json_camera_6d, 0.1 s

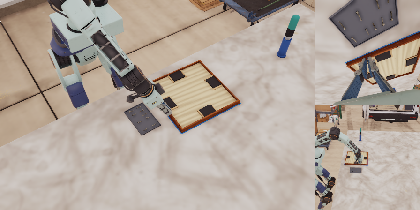R 40 22 1330, 45 43 78, -34 -73 59, 6. Base. Camera 1099, -1 -63 -78
{"arm": {"position": [0.040, 0.022, 1.330], "rotation": [-0.827, 0.531, 0.185, -0.337, -0.732, 0.592], "gripper": 0.006}, "base": [0.000, 0.000, 0.000]}

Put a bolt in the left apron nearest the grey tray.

{"arm": {"position": [0.041, 0.023, 1.332], "rotation": [-0.827, 0.531, 0.185, -0.337, -0.732, 0.593], "gripper": 0.005}, "base": [0.000, 0.000, 0.000]}
